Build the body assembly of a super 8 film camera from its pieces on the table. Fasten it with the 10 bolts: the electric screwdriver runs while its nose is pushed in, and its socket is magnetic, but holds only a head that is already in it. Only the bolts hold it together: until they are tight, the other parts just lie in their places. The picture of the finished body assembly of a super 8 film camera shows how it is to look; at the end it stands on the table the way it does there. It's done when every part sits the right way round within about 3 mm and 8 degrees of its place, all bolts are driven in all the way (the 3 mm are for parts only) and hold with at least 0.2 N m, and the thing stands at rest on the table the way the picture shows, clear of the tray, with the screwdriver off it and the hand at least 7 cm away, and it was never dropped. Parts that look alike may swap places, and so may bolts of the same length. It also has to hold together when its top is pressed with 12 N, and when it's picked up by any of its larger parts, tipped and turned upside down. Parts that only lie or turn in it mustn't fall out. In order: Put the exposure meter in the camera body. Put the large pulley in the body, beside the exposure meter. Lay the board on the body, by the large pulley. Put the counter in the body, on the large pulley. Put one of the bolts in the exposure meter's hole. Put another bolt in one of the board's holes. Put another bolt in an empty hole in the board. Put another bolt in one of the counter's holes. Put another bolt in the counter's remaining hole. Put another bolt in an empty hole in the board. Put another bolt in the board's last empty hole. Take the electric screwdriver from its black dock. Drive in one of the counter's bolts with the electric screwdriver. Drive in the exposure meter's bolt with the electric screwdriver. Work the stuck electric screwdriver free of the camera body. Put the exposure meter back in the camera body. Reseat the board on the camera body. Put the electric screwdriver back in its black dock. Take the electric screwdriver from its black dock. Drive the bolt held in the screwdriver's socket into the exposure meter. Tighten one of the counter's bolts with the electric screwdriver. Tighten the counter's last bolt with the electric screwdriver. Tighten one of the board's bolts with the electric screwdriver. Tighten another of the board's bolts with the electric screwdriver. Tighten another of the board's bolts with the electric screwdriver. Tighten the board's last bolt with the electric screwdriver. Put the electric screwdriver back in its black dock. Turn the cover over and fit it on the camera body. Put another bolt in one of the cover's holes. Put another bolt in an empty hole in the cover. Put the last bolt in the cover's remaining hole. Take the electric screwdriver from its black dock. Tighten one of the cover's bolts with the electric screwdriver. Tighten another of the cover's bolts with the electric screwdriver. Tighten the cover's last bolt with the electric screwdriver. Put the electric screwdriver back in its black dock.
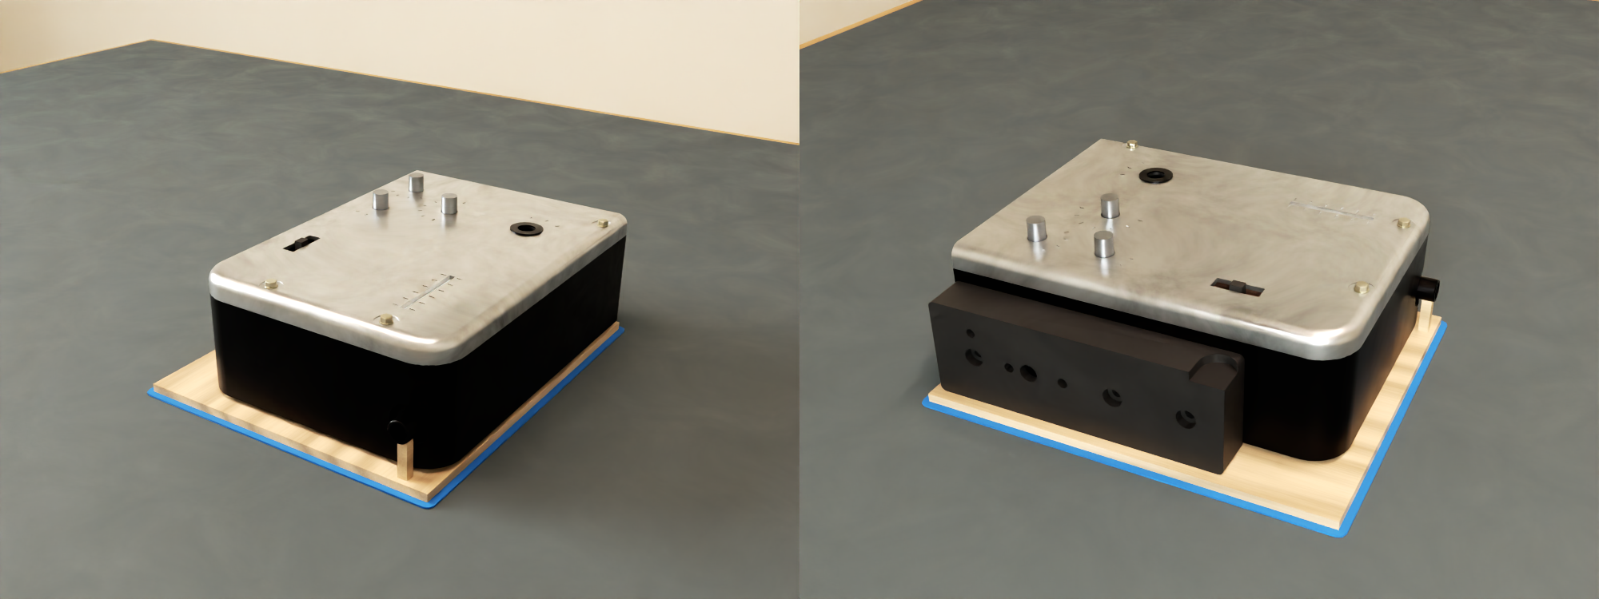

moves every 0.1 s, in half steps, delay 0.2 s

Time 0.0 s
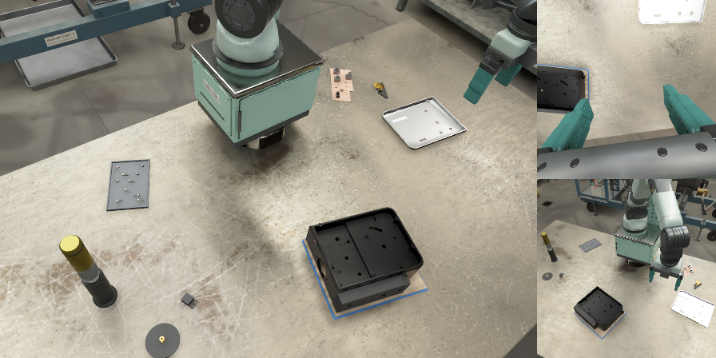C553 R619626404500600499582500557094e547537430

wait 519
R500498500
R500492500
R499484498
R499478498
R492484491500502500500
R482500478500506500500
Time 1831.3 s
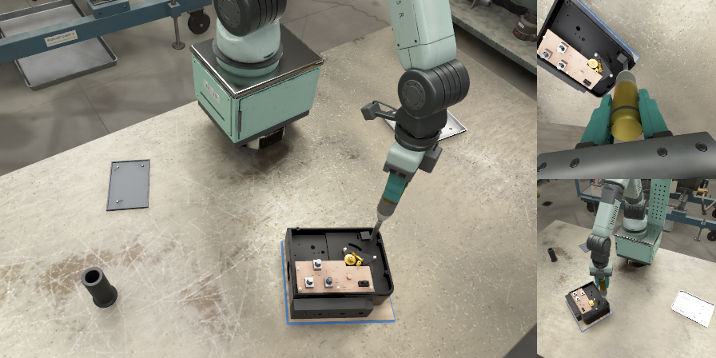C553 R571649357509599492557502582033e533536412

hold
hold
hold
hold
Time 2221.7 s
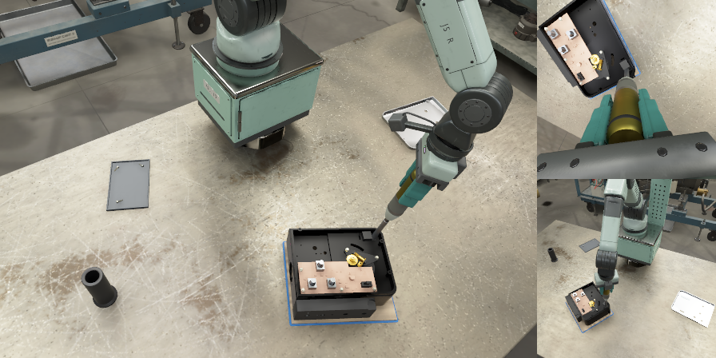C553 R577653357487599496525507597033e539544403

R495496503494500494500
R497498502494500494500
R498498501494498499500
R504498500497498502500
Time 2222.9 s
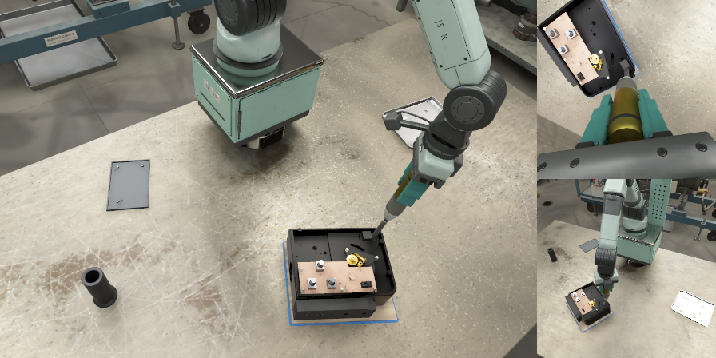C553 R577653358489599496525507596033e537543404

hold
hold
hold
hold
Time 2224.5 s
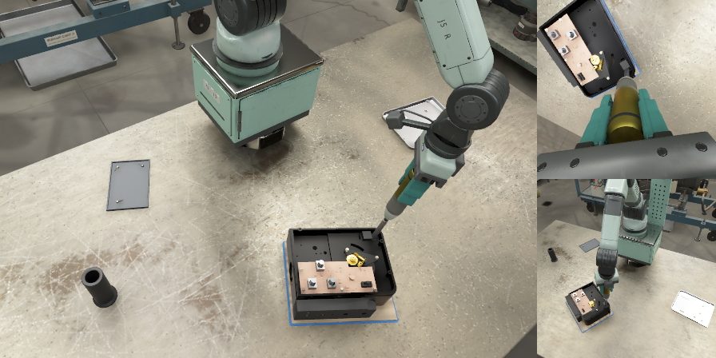C553 R576653358489599495525508596033e537543404

hold
R502498499494498499500
R508500497495498503500
R511500498496500505500
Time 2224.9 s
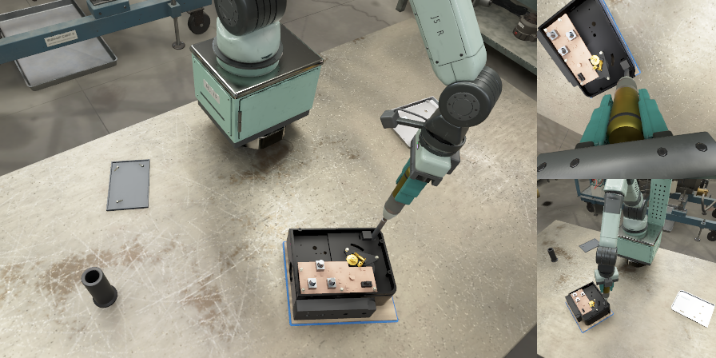C553 R576653358490599494526508596033e536542405

R511500498496500505500
R511500498
R509500499495498503500
R503498501493498500500
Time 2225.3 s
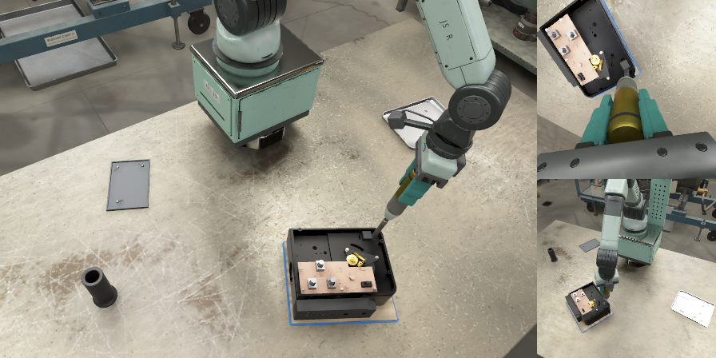C553 R577653358486599496525508596033e538544404

R497498502492500495500
R494496501493500493500
R493496504493498493500
R494498501493498493500
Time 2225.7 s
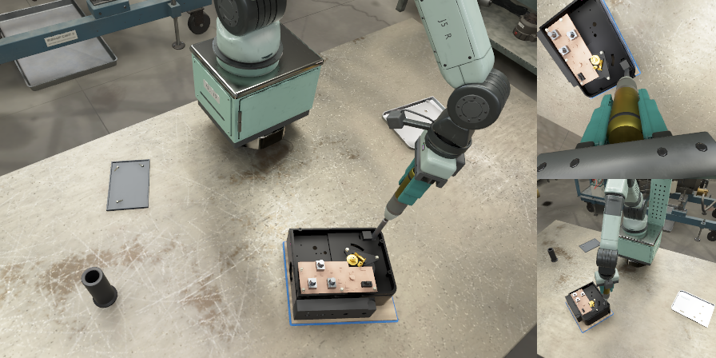C553 R577652358488599495526508596033e538543404

R498498501492500495500
R502498499494500499500
R508500497495500503500
R511500495496500505500
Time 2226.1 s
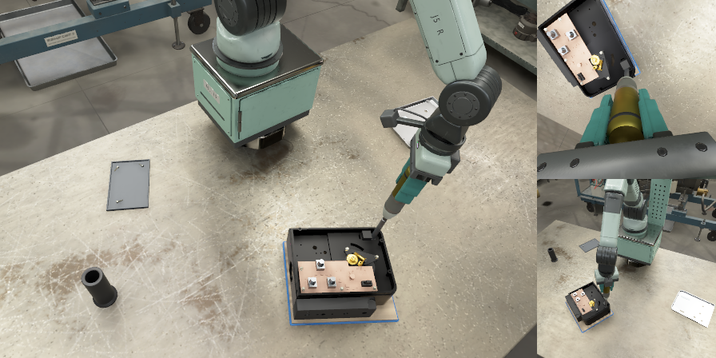C553 R576652359490599494525508596033e536542405

R511500495496500505500
R510498496496498505500
R508498497
R502498499493498497500
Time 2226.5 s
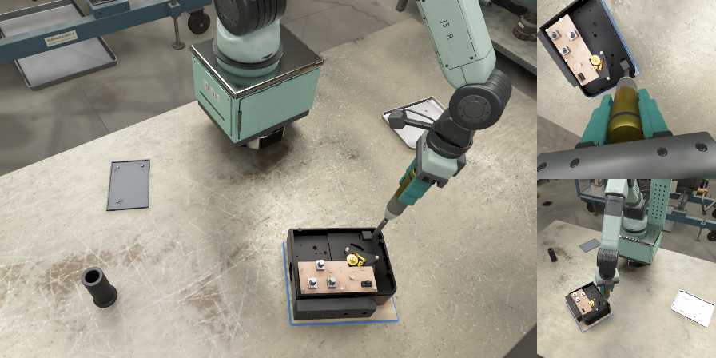C553 R578652358486599496525508596033e539544404

R497500502492500495500
R493496504493500493500
R493496504492500491500
R494498501
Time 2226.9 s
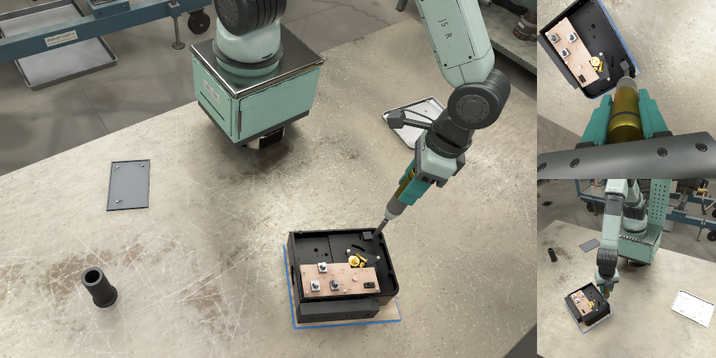C553 R577652358488599495525508596033e538543404

R497498499494498494500
R502498496494498499500
R510498496497500502500
R508500497497500502500
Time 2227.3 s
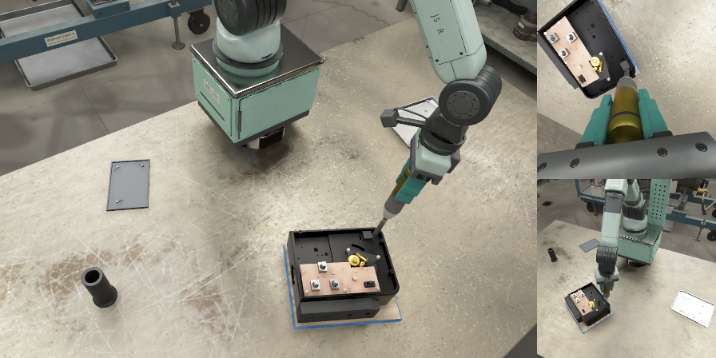C553 R576652359490599494525508596033e537542405

R503498498
hold
hold
hold
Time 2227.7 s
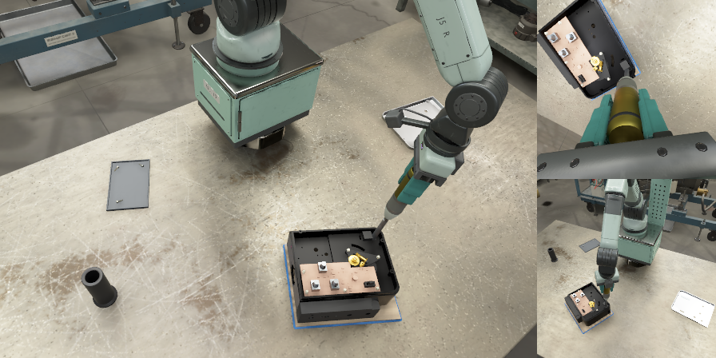C553 R577652358488599495525508596033e538543405

hold
hold
hold
hold
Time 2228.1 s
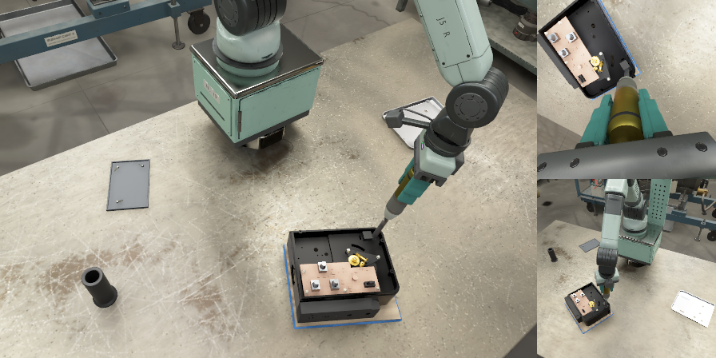C553 R577652358488599495525508596033e538543405

hold
hold
hold
hold
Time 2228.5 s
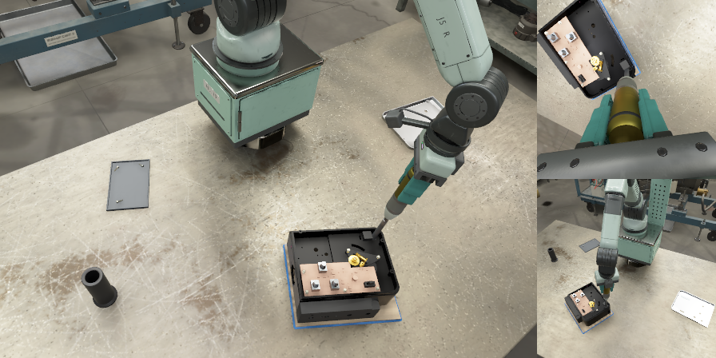C553 R577652358488599495525508596033e537543405

R501498502493500500500
R504498502
R507500500493498504500
R509500499494498506500
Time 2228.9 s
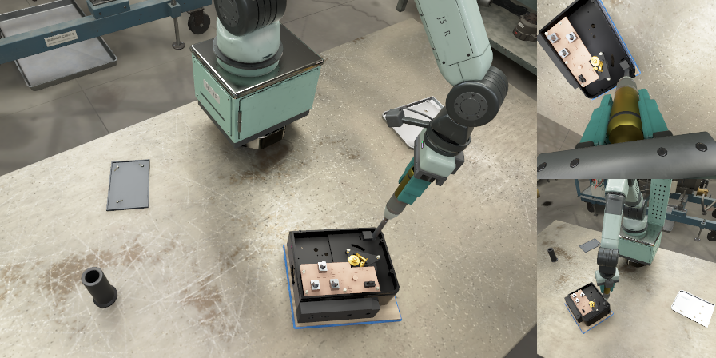C553 R577652359488599494525509596033e538542405

R509500499
R504498500
R498498501493500497500
R494496501493500493500
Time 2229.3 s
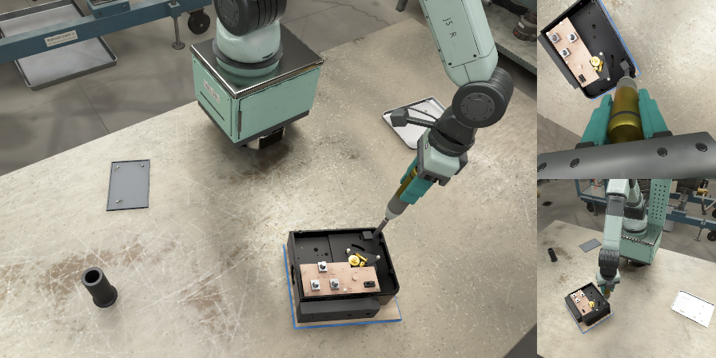C553 R578652359485599494525509596033e539543405

R494498501493498493500
R494498501493498493500
R496498500493500493500
R500498500493500497500
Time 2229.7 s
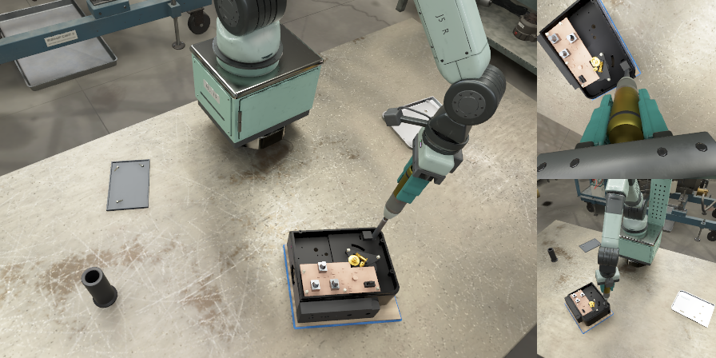C553 R576652359488599494525509596033e537542405

R506498499494500501500
R512500497495500503500
R512500497496500505500
R511500498496498505500
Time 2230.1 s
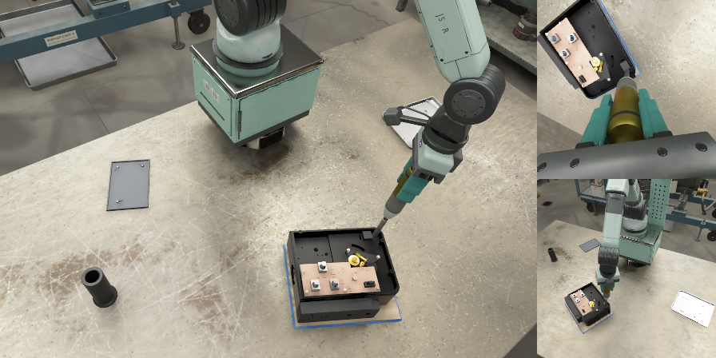C553 R577652359488599494525510596033e537542406

R509500499
R504498500
R498498501492500495500
R494496501492500491500
